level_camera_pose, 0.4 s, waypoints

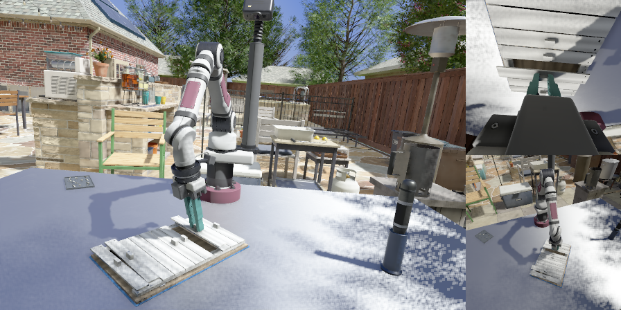R -69 340 694, 17 97 18, -73 0 69, 17. Camera 396, 2 21 98, 100 -7 0
R483585424517597518427500569017

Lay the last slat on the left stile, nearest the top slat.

R480588423516597518427500568000
